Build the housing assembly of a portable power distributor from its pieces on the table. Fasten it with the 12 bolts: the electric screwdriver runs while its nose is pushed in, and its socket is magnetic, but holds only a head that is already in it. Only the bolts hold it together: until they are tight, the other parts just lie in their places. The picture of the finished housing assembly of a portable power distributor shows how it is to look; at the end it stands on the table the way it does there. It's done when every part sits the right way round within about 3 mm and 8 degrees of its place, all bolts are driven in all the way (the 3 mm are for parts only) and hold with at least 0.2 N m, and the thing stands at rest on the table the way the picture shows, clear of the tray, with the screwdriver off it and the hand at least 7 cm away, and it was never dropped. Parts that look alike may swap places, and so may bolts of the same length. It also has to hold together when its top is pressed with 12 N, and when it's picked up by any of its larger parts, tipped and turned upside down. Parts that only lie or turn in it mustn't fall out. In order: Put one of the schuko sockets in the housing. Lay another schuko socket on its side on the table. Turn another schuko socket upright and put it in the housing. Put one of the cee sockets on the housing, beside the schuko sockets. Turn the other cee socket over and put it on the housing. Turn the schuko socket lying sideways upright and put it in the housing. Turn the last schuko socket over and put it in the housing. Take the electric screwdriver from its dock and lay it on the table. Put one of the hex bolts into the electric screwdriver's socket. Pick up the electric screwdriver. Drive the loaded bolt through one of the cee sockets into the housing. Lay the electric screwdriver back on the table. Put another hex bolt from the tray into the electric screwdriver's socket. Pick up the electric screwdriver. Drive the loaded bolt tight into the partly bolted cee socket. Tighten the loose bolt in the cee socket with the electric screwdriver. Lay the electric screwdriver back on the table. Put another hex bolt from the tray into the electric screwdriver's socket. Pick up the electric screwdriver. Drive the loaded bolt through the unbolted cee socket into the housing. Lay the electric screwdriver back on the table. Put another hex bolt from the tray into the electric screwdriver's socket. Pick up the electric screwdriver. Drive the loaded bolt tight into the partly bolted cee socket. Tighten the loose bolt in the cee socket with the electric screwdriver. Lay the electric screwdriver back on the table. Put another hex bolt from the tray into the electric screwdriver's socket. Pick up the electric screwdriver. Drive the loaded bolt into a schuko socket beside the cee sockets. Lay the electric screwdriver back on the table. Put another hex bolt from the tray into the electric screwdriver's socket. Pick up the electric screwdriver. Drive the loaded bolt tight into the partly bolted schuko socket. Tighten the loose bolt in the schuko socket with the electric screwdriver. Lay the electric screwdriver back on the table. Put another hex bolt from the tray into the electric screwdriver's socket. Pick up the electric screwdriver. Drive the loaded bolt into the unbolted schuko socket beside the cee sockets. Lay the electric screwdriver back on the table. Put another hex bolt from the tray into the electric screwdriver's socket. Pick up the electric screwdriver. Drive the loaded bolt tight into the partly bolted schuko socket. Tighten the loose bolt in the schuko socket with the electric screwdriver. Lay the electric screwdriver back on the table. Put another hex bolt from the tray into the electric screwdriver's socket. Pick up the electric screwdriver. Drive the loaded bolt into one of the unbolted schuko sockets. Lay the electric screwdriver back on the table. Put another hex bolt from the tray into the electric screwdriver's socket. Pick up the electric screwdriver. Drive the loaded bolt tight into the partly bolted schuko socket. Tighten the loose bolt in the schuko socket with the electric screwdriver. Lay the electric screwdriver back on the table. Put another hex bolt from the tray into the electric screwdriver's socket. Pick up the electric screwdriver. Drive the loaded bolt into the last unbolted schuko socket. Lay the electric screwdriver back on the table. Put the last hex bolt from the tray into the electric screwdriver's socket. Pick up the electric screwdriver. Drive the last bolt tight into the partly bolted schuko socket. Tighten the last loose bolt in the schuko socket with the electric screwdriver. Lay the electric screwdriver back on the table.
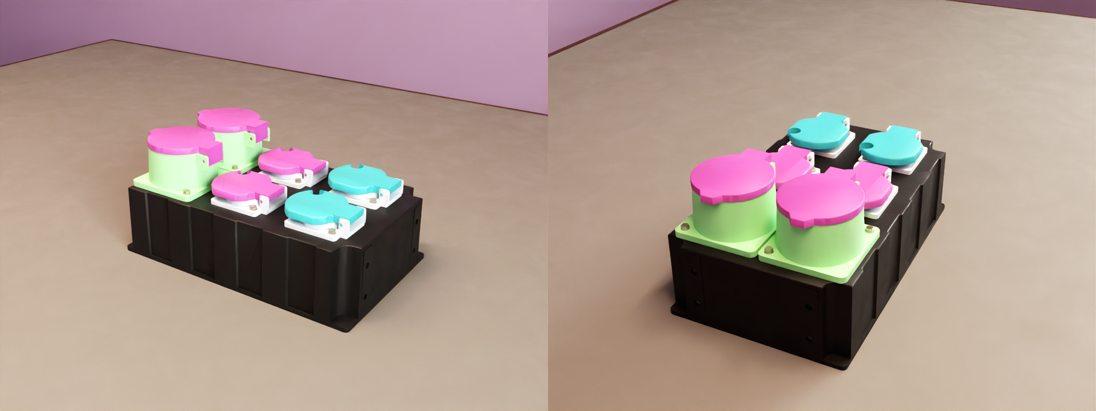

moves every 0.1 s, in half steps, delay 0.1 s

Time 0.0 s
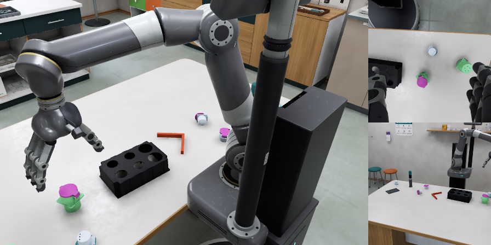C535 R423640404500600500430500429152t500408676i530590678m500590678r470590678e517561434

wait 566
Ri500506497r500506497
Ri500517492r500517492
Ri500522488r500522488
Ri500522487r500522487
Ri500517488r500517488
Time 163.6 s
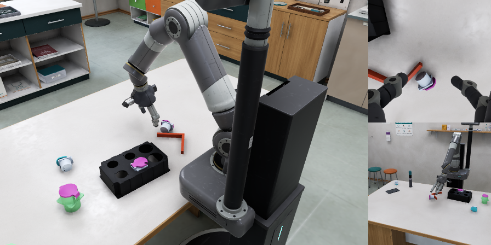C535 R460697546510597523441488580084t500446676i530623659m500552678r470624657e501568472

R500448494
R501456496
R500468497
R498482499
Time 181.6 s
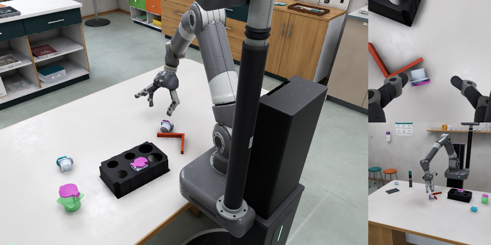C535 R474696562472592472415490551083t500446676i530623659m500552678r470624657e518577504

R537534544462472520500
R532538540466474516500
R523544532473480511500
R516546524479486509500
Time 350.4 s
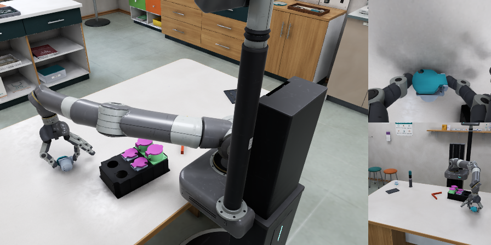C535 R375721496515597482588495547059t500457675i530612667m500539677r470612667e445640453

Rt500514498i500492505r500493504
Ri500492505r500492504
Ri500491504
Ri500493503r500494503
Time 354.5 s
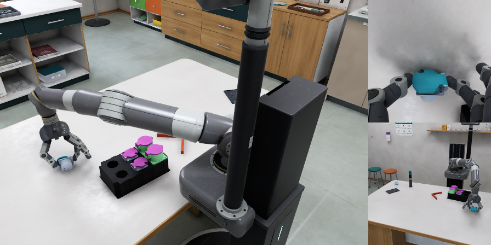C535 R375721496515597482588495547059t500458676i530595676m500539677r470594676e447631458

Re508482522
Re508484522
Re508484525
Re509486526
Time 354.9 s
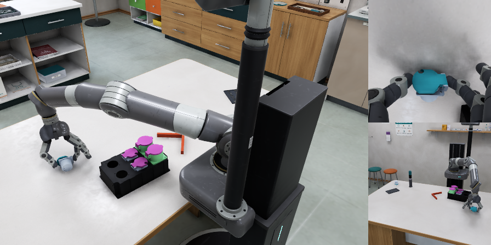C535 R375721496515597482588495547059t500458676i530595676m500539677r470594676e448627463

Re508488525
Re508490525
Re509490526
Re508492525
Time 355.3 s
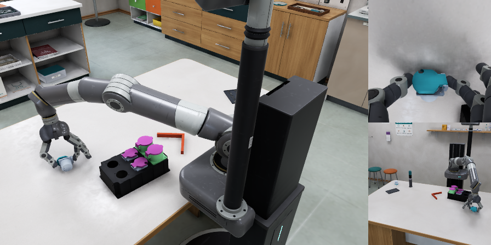C535 R375721496515597482588495547059t500458676i530595676m500539677r470594676e450625469

hold
hold
hold
hold
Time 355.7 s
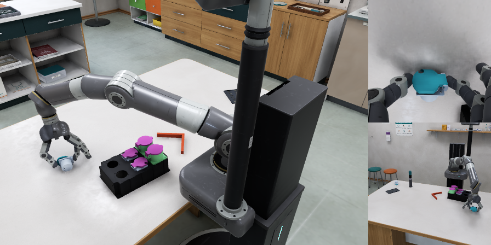C535 R375721496515597482588495547059t500458676i530595676m500539677r470594676e451624472

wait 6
R500494500500498500500
R503486500502496501500
R504480501503488503500
R506478502506480505500
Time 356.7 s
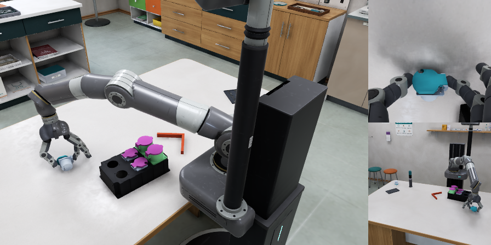C535 R375719496515597483587495549059t500458676i530595676m500539677r470594676e452621471

R510480503509468508500
R513480503512458510500
R517486501514452512500
R519494503513448513500e532436487
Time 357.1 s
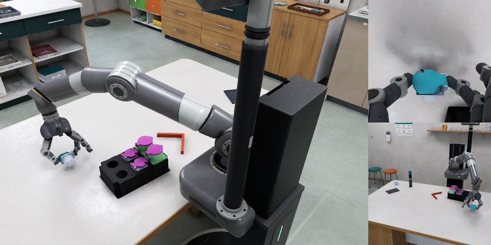C535 R377715497511599494571496570059t500458676i530595676m500539677r470594676e456609466

R517498504511446517500
R518496507510446519500
R520496507509446518500
R522496505506446521500
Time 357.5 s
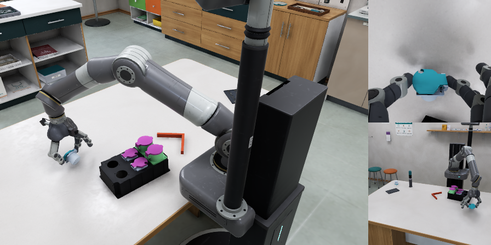C535 R380715498500600504542497591058t500458676i530595676m500539677r470594676e462599466

R522496508503446521500
R524496509502446523500
R524498509498448524500
R525496511495450525500
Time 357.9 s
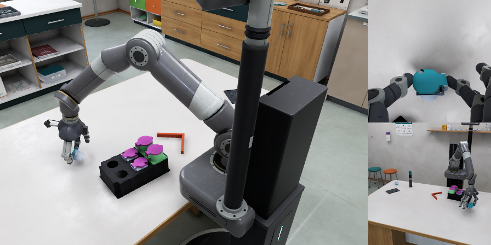C535 R384714499482598504501496600058t500458676i530595676m500539677r470594676e473588472

R524496512494452523500e553486571
R522498511492454522500e547496568
R522498511488456521500t500514497e546506573
R524498512485458521500e545514580
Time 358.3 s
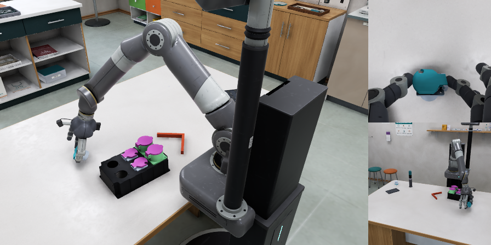C535 R389714501466594491464496593058t500458676i530595676m500539677r470594676e484584486

R524500515482460521500e547524587
R524500515479462522500
R526500516475462523500
R531500519470462527500e555570606
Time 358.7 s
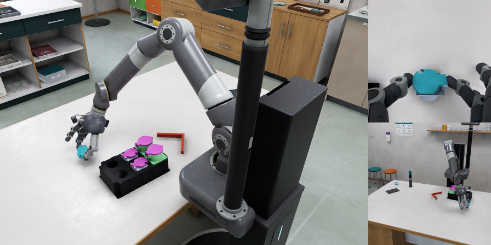C535 R395713503458584466435498576058t500458675i530595676m500539677r470594676e497592510

R536502520464464527500
R539504522458468528500
R541506526454472530500
R539508522454478527500
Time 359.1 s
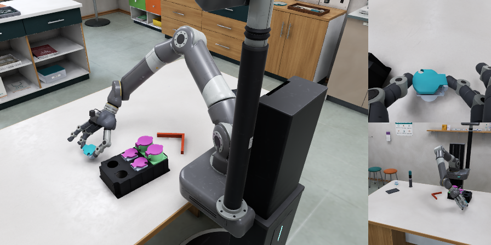C535 R403713507455562435417499556058t500458675i530595676m500539677r470594676e508612530

R536508517459484521500
R525506511470490514500
R516506508479496509500
R509504505486498504500
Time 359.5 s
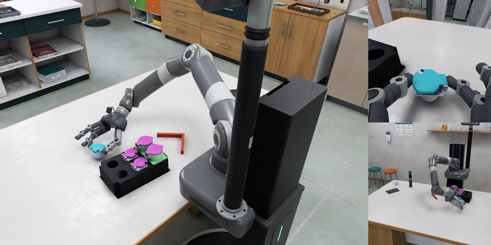C535 R409714510456537418412499547058t500458675i530595676m500539677r470594676e513629538

hold
hold
hold
hold
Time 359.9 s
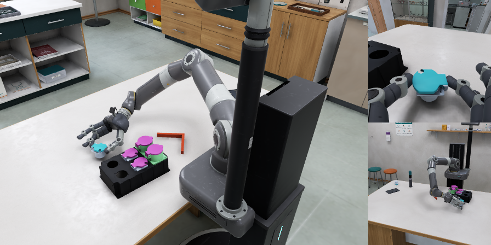C535 R410714510456533416412500547058t500458675i530595676m500539677r470594676e513631539

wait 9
R500502500503500500500
R501508498504502501500
R501510498506502500500
R503510503
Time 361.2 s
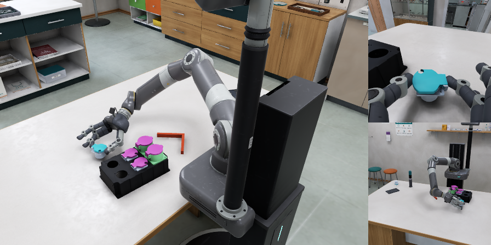C535 R410715510456534417412499547058t500458675i530595676m500539677r470594676e513631539

R502508501503500500500
R502508501
R500504500
hold
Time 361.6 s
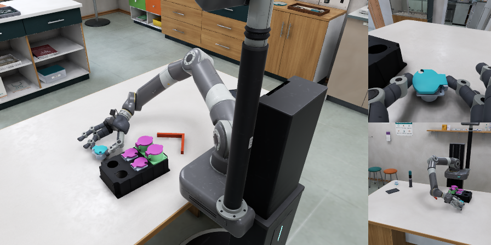C535 R411717510455536418412498547058t500458675i530595676m500539677r470594676e513631539

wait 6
Rt500511498m500483497
Rt500504499m500493499
Rt500499500m500501500
Rt500498500m500502500
Rt500497500m500503500
Rt500496500m500503500
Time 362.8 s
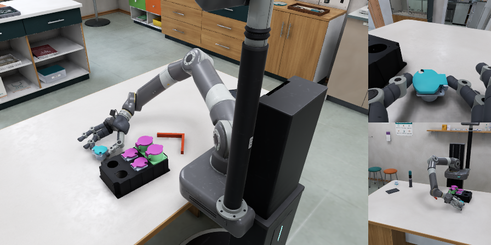C535 R411718510455536418412498547064t500455676i530595676m500542678r470594676e513631539

Rt500491500i500513493m500509500r500514493
Ri500520489m500508500r500517491
Ri500520488r500517490
Rt500498500i500517488r500516489
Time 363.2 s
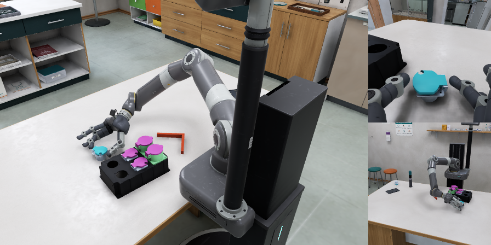C535 R411718510455536418412498547079t500448676i530612666m500550678r470610668e513631539

R502500501i500511492r500514490
R507494511i500507494r500510492
R512486523i500503497
R515480528i500502498r500502498
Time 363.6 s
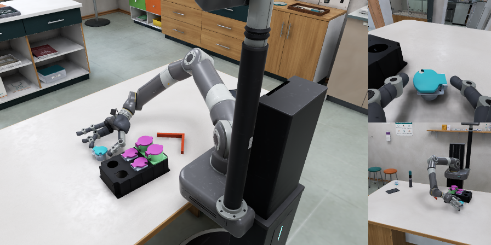C535 R411717512455536418412498547080t500448676i530623658m500550678r470622659e514630539

R515482528r500504496
R510490519
hold
hold
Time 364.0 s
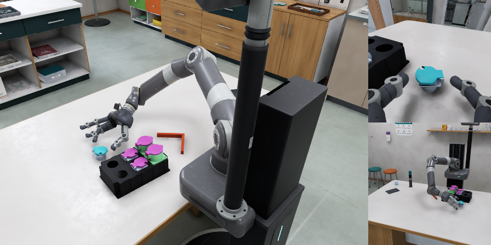C535 R414714517455536418412498548080t500448676i530625657m500551678r470622660e516629539

hold
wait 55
R500498500t500502500m500498500r500503497
R501492498503500500500t500504500i500499501m500494500r500502498
R503484497504502498500t500509500i500494505m500487499r500499501
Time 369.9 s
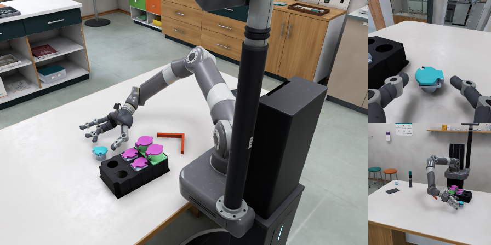C535 R414713517455537418412498547079t500448676i530625657m500550678r470622660e516629539

R501476496511504493500t500514499i500493506m500480498r500496504
R500474494520508488500t500499500i500501499m500503500r500505496
R499472489531516479500m500510501r500505495e521402465
R500474484539526472500i500505496e532392456
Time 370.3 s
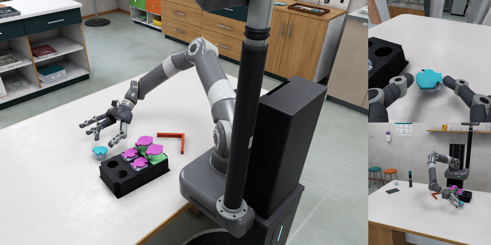C535 R414708515454552428416499554066t500454675i530622659m500543678r470622659e519613534

R500480484538534470500e525390442
R497488482535542467500e507394430
R496492483531548469500
R496492486526552469500
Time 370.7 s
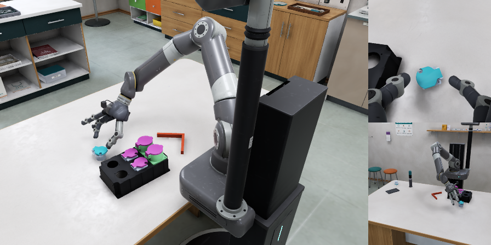C535 R413706512453579460436501577074t500450676i530625657m500548678r470624657e520590519

R496494489519554471500
R495494491515552476500e451436396
R496494492511548478500
R496496492507548480500e456468419
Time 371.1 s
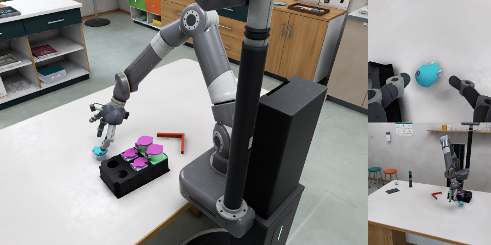C535 R413705511459590486471501596075t500450676i530625657m500548678r470624657e509575497

R494496492505548481500e460480430
R497498495504550480500e459486437
R495498493501552480500
R494498495500554479500
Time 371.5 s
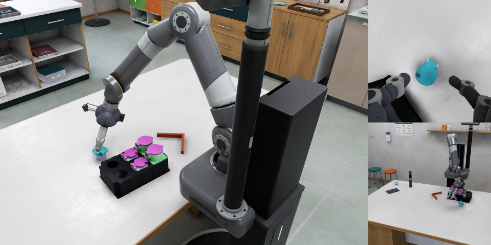C535 R412705510470595501509501600075t500450676i530625657m500548678r470624657e501571483

R494498495497560479500e451506446
R494498495495566478500
R494500495491568477500
R494500495488568480500
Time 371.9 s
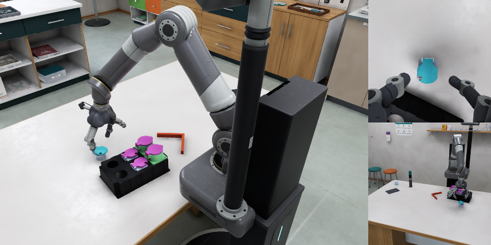C535 R412704509485599507549501587075t500450676i530625657m500548678r470624657e494573475

R496500499487562484500
R498498499489552488500
R498500499492538491500
R498500499495524493500
